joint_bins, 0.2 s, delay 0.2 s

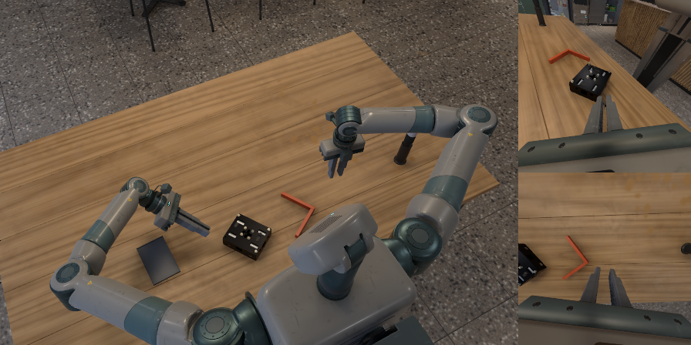R joints 91 64 -95 127 88 -87 -107, 473 -329 177, 0 0 -100, -17 -98 0, 21. L joints 67 41 -85 86 -51 81 -76, 505 131 98, -54 -61 -58, -84 46 30, 8. Torso joints 700. Base. Camera -162 278 1403, 50 -26 -83, -45 -90 1

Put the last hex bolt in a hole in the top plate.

128 128 128 128 128 128 128 42 118 117 135 112 136 140 101 0 128 128 128 128
